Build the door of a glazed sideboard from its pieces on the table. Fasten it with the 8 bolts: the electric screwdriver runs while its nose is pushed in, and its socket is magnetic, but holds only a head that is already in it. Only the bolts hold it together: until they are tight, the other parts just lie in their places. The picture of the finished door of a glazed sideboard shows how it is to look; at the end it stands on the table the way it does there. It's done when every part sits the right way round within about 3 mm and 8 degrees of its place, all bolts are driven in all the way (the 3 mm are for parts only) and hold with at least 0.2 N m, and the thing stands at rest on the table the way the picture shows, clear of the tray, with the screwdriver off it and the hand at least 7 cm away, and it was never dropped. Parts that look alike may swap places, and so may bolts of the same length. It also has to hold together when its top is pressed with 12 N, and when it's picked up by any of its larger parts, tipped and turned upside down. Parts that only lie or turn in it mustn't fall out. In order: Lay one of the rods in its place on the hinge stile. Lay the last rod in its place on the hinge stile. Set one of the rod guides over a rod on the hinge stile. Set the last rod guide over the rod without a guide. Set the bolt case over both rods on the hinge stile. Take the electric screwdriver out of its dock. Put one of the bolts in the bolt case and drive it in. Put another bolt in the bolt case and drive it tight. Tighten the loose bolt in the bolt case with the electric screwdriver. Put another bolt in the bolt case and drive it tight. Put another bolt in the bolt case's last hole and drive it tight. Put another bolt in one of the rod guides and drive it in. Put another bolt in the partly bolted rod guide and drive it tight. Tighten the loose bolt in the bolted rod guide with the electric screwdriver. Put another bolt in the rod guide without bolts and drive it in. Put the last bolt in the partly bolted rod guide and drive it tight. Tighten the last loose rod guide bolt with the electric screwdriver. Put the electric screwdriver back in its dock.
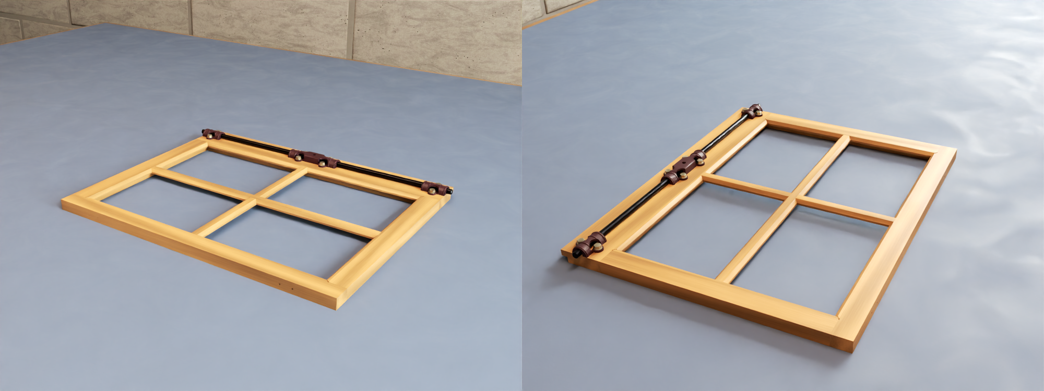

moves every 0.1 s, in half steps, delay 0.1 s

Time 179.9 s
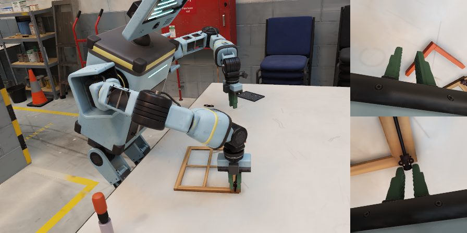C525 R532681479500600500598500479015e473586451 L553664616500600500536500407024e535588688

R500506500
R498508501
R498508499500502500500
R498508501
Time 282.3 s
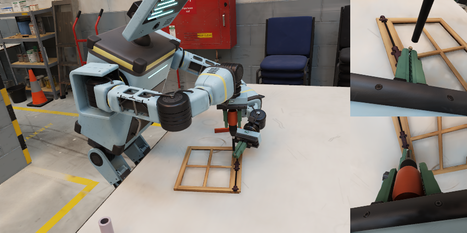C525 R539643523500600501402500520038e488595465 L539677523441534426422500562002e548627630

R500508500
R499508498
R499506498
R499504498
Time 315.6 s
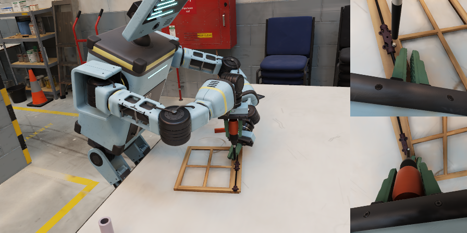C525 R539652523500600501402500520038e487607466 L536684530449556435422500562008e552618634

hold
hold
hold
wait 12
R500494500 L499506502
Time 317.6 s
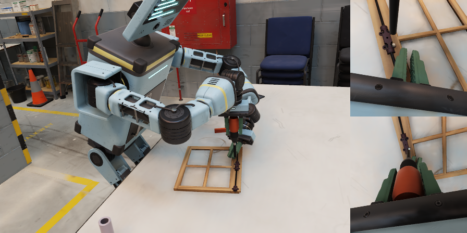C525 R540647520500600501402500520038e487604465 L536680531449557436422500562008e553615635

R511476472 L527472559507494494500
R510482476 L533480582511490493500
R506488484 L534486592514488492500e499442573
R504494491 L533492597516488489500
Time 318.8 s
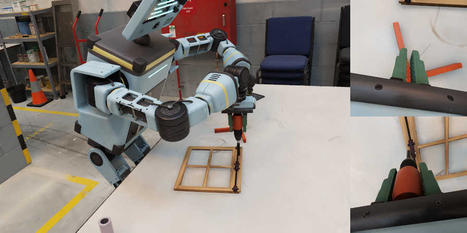C525 R542643515500600501402500520038e486601463 L558675592478583449408500540008e541591680

L539500595519488493500
L537502598517488495500
L535502598517488495500
L533504599519488495500
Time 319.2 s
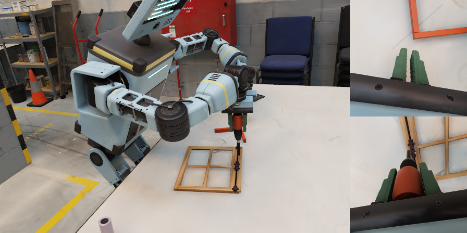C525 R542643515500600501402500520038e486602463 L566675614486590459405499531008e532591691

L532504601519488495500
L532504601517488495500
L532500601517486495500
L534498601519486495500
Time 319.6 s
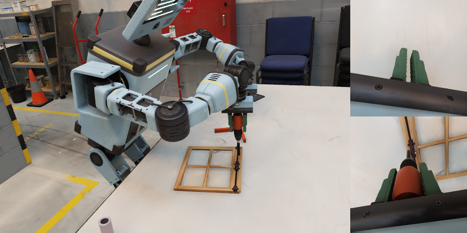C525 R542643515500600501402500520038e486602463 L573675636493595471402499521008e523592698

L536500600520488497500
L536502600518488499500
L534504603518488497500
L530506602520488497500
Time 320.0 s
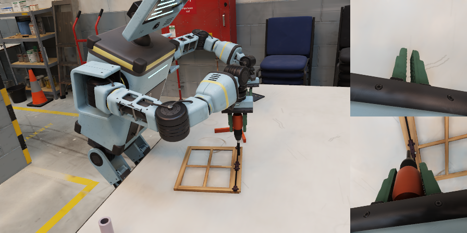C525 R542643515500600501402500520038e486602463 L581675659497599484401499511008e519592701

L527510598520488499500
L527514598518488499500
L527520598518488499500
L526524594518488499500
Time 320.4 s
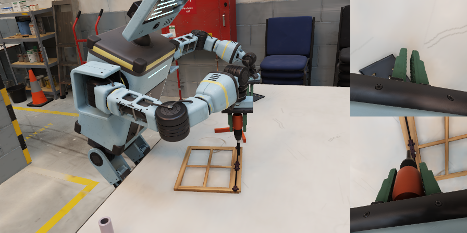C525 R542643515500600501402500520038e486602463 L587679681499600498400499502008e519593701

L528524586516490500500e522498483
L523520570514492498500
L519514553510494499500
L512512536508494500500
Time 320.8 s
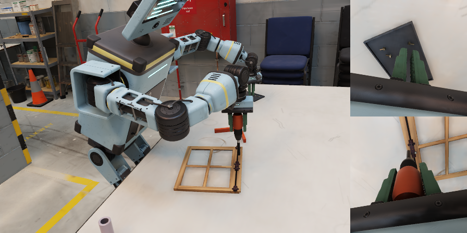C525 R542643515500600501402500520038e485601464 L592683697499600508400499495008e524594698

L510506522
L504504513
L501500504502500499500
hold
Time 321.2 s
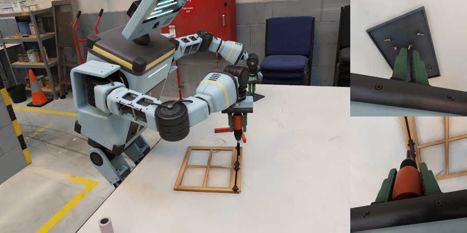C525 R542643515500600501402500520038e485601464 L594684700499599510400500493008e525594697

hold
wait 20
L501502502
L501506504500504500500
L501508504501508502500
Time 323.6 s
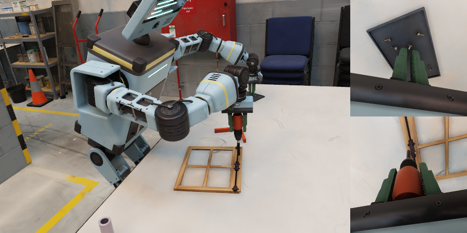C525 R542643515500600501402500520038e485601464 L594684700499599510400500494008e525594696

L499508504500510500500
L499508502500508500500
L497508503
L498508501
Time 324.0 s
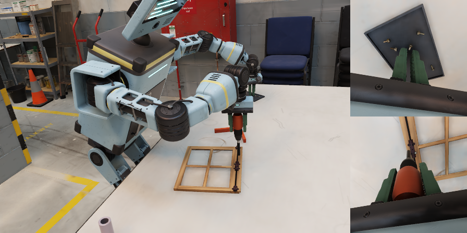C525 R542643515500600501402500520038e485601464 L594686701499599511400499500008e526595696

L501508502
L502506501
L500506500
L500506500
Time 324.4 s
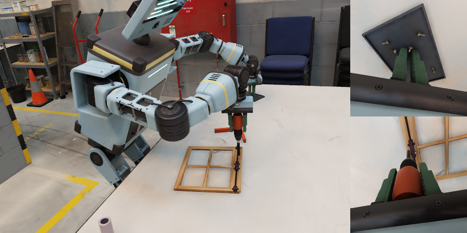C525 R542643515500600501402500520038e485601464 L594688701499599511400499500008e526595696

L500500500
hold
hold
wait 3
L500500500500500500497
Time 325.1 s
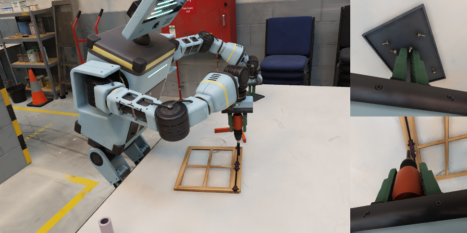C525 R542643515500600501402500520038e485601464 L594688701499599511400499500008e526595696

hold
L500500500500502500497
hold
hold
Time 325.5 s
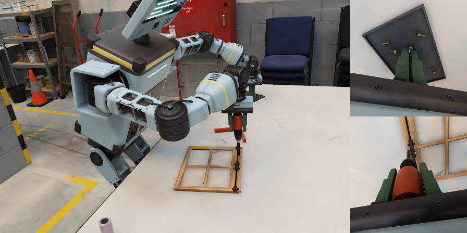C525 R542643515500600501402500520038e485601464 L594688701499599511400499501002e526595696

L500494500500500500504
L500490500
L500486500
L500486500
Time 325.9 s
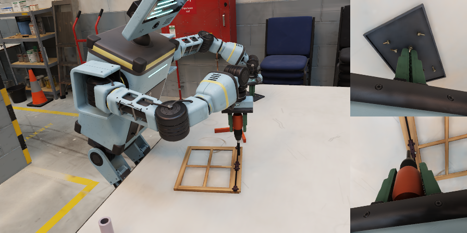C525 R542643515500600501402500520038e485601464 L594686701499599511400499501002e526595696

L500486500
L500488500
hold
L500498500
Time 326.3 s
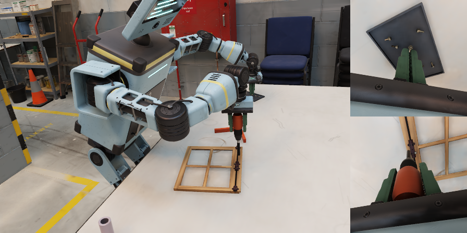C525 R542643515500600501402500520038e485601464 L594683701499599511400499501002e525594697

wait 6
L500502500
L500506500
L500508500
L498508501
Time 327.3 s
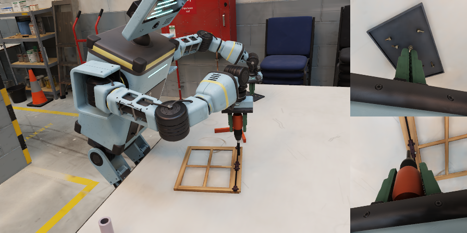C525 R542643515500600501402500520038e485601464 L594684701499599511400499501002e525594697

L498508501
L498508499
L499506498
L500506500
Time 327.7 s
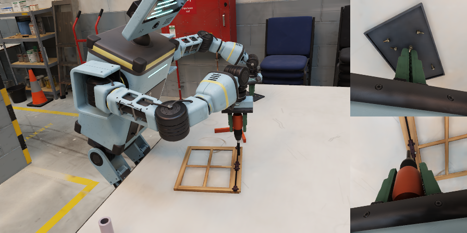C525 R542643515500600501402500520038e485601464 L594686701499599511400499501002e525595696

L501506502
L498506501
L498506501
hold
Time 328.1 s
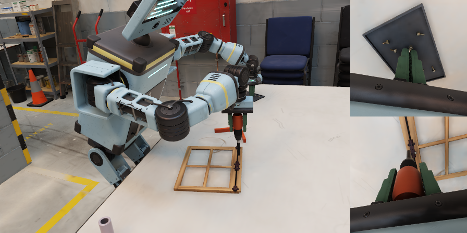C525 R542643515500600501402500520038e485601464 L593687701499599511400499501002e526595696

L501504502
L501504502
L500500500
hold
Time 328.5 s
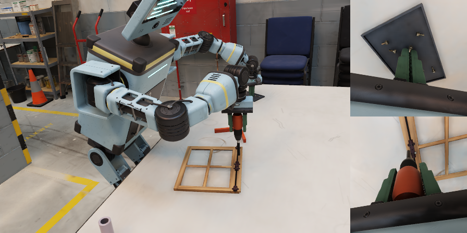C525 R542643515500600501402500520038e485601464 L593688701499599510400499501002e526595696

hold
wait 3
L500500500500500500515
L501500502500500500508
hold
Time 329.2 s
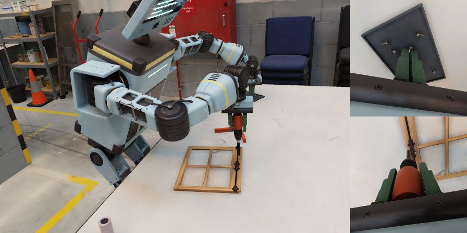C525 R542643515500600501402500520038e485601464 L593688701499599511400499501009e526595696

L500500500
hold
L501500498
L501500496500500500497
hold
L499502498498500501497
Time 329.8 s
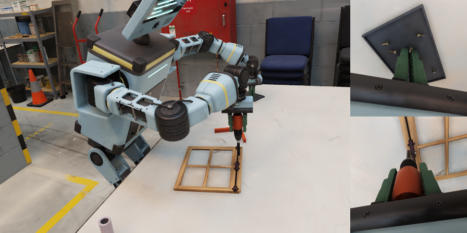C525 R542643515500600501402500520038e485601464 L594688701499599511400499501004e526595696

hold
L500500500500500500500
L500496500
L500492500
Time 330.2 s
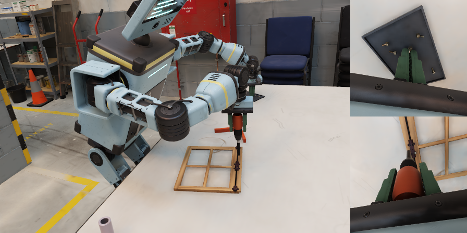C525 R542643515500600501402500520038e485601464 L594687701499599510400499501002e526595696

L501486502500500500504
L501484502
L498486501
L498488499
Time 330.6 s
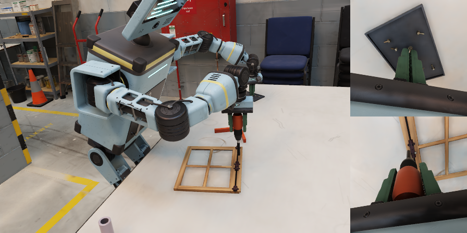C525 R542643515500600501402500520038e485601464 L594685701499599510400499501002e525595697

hold
L500498500
hold
hold
hold
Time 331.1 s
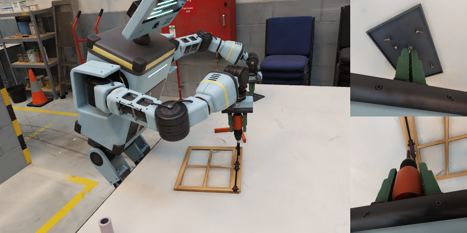C525 R542643515500600501402500520038e485601464 L594683701499599510400499501002e525594697

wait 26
L499498496
L497496482496502499500
L494490462492506500500
L486482435488508501500
L481476414482512501500
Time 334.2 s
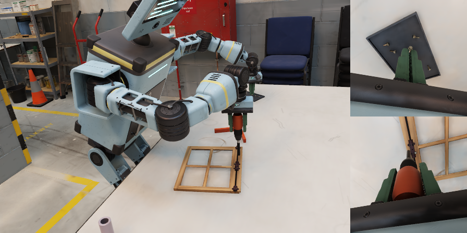C525 R542643515500600501402500520038e485601464 L593682695499600506400499504002e523594699

L479474400480514501500
L480474396478514504500
L479480394476516504500
L477488394476516504500
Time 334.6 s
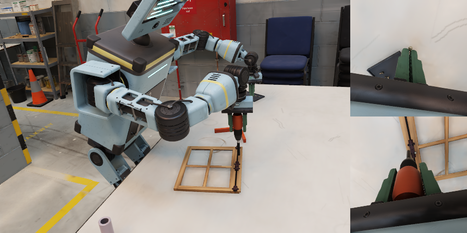C525 R542643515500600501402500520038e485601464 L588676673498600491401499514002e521593700

L477496394478516504500
L477498394479516506500e522496483
L477500394477516506500
L477498394477514506500
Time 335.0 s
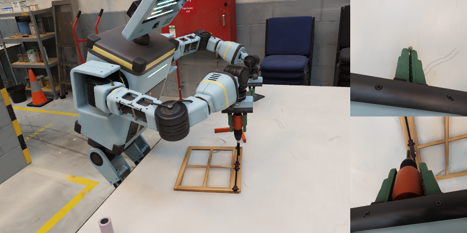C525 R542643515500600501402500520038e485601464 L583675649492597475404499527002e525593697

L474500397479514508500
L475496395479516508500e533502470
L475498395477516508500
L475496393477516508500
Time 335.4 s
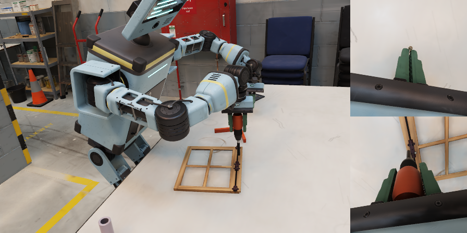C525 R542643515500600501402500520038e486602464 L577675625483591461408499538002e533594690

L473496393480516510500
L471496394480514510500e539510452
L469496394480514510500
L469494396480516510500
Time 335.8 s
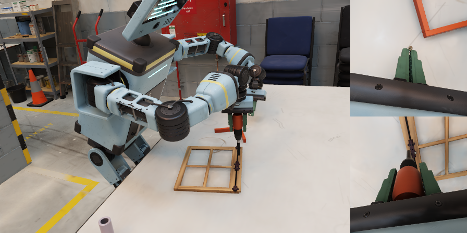C525 R542643515500600501402500520038e486601464 L571674601471582450413499549002e541597679

L470496400480516512500
L472498400481514514500
L476500397481514514500
L478500396483516513500e528530420
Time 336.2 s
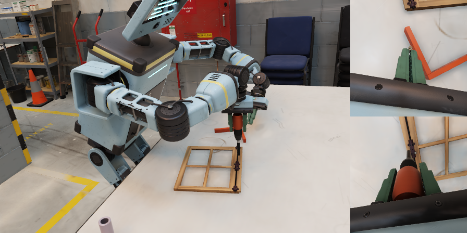C525 R542643515500600501402500520038e486601464 L565673579457571443419499559002e548604665

L476500397483516513500
L474500397483514513500
L470506400483514515500
L472508400483514515500
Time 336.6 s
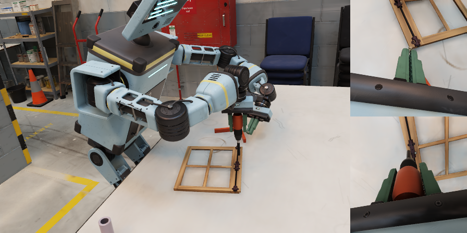C525 R542643515500600501402500520038e486601464 L559673556443558441427499569002e552613645

L474514399483514515500e494544388
L480516404485514514500
L481514416489512513500
L482512426491510511500
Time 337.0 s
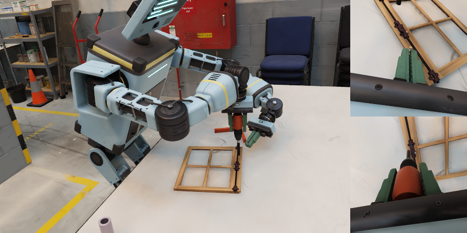C525 R542643515500600501402500520038e485601464 L554676534430543442436499577002e549622619

L475508432492508508500
L466504437494506508500
L463502448495504505500
L465500462
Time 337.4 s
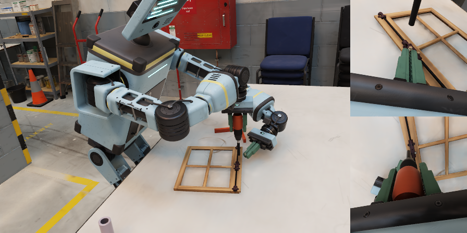C525 R542643515500600501402500520038e485601464 L547677519424534444441499581002e541626600

L473500476
L480500487
L488500495
hold
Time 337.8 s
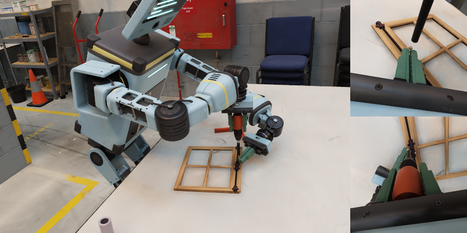C525 R542643515500600501402500520038e485601464 L542677514424534444441500581002e541627601

L500500500
hold
hold
hold
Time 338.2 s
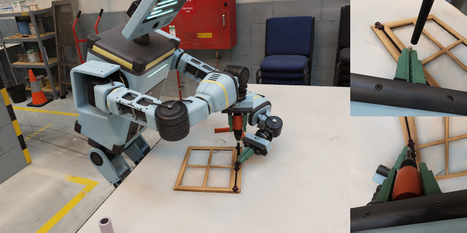C525 R542643515500600501402500520038e485601464 L542677514424534444441500581002e541627601

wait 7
R500500500
R499502498
R498506494
R498508494
R499508496
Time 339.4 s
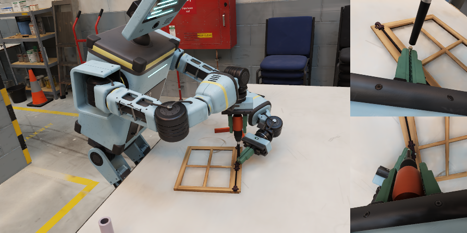C525 R542645514500600501402500520038e485602463 L542677514424534444441500581002e541627601

R498506501
R498506501
R500506500
hold
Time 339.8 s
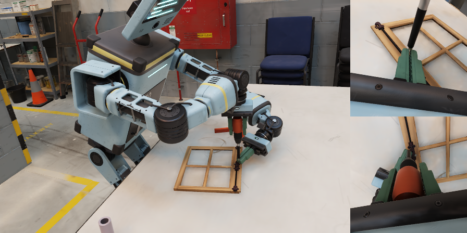C525 R541646514500600501402500520038e484603463 L542677514424534444441500581002e541627601

R500502500
R500498500
L500498500
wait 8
R499496502
R499494502
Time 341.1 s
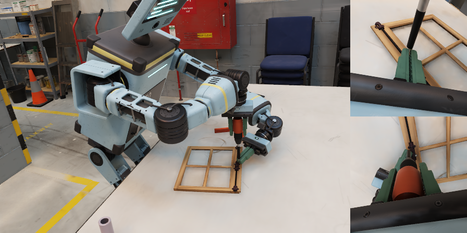C525 R541646514500600501402500520038e484603463 L542677514424534444441500581002e541627601

hold
hold
R500500500
R502502499
hold
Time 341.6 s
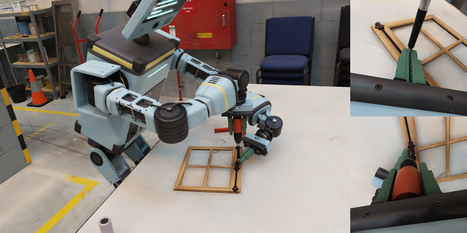C525 R541646514500600501402500520038e485603463 L542677514424534444441500581002e541627601

R501502502
hold
R500498500
hold
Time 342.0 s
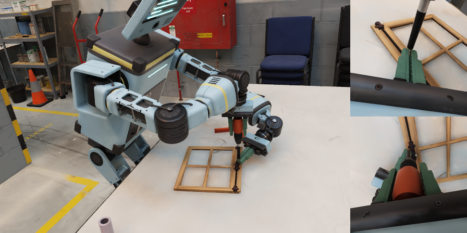C525 R542646514500600501402500520038e485603463 L542677514424534444441500581002e541627601

L500498500
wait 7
R499498502
hold
R499500502
hold
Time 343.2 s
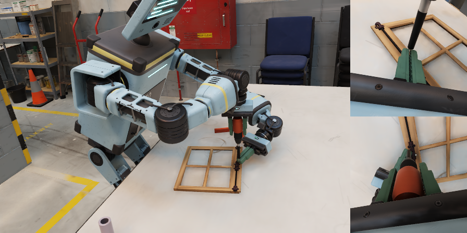C525 R542646514500600501402500520038e485603463 L542677514424534444441500581002e541627601

R499500498
hold
R501500498
hold
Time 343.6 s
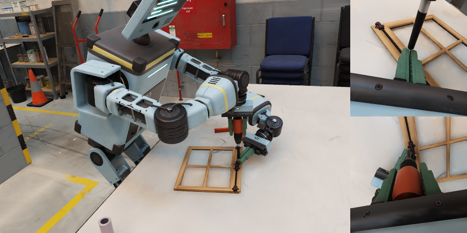C525 R542647514500600501402500520038e485603463 L542677514424534444441500581002e541627601

R502500501
hold
hold
R500500500
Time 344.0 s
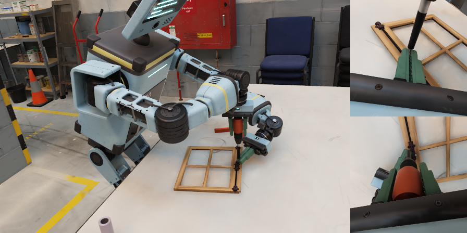C525 R542647514499600501402499520038e485603463 L542677514424534444441500581002e541627601

R500500500499490498500
R500498500499474498500
R500498500499466498500
R500500500500464500500
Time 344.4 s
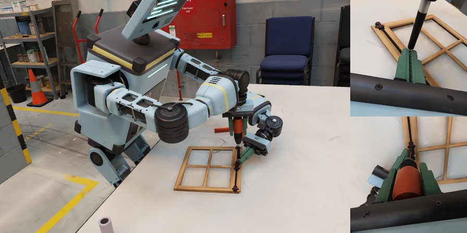C525 R542647514500600501400500504038e485603463 L542677514424534444441500581002e541627601

R500500500500462500500
R500500500500462500500
R500498500500462500500
R500498500499464498500
